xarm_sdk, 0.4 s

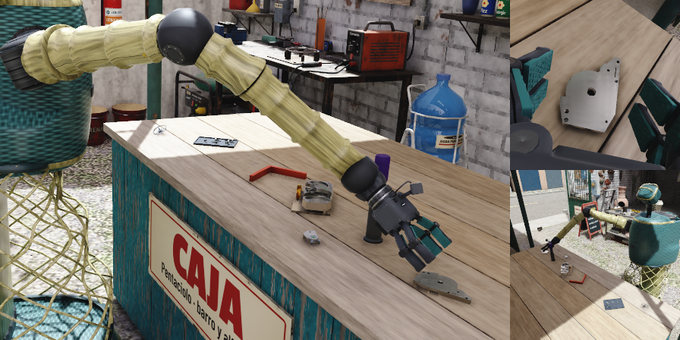R 956 -748 67, 59 -55 -58, -68 -73 0, 92. Base. Camera 343 -1969 643, 17 94 -30, 99 -16 6
arm.set_servo_cartesian([955.6, -748.0, 67.0, 179.8, -54.2, -42.8])
arm.set_gripper_position(696)
base.move(0.0, 0.0, 0.0)

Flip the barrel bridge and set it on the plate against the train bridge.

arm.set_servo_cartesian([961.5, -756.7, 30.7, 179.8, -54.3, -42.8])
arm.set_gripper_position(695)
